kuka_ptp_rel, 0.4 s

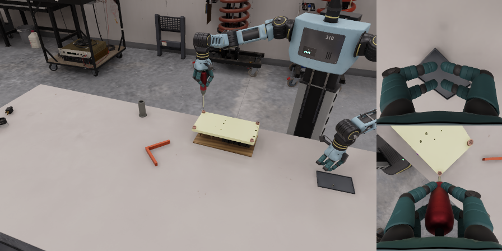R joints 61 53 -41 76 70 -107 38, 535 -396 263, 2 7 -100, 91 -42 -2, 5, tips 20 -11 130, 19 11 129, -19 6 128, -19 -8 128. L joints 59 52 -83 87 75 -69 13, 484 265 46, 0 -8 -100, -93 37 -3, 4, tips 19 10 109, 19 -11 109, -19 -11 109, -19 10 109. Torso joints 739. Base. Camera 1558 374 929, -62 -52 -59, -65 76 0

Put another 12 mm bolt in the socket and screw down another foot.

R: PTP_REL {A1 0.16, A2 -0.34, A3 -0.14, A4 -0.56, A5 -0.23, A6 -0.29, A7 -0.30}
R: GRIP(0.0)
L: PTP_REL {A1 0.40, A2 -1.79, A3 0.69, A4 -4.70, A5 0.03, A6 -0.43, A7 22.41}
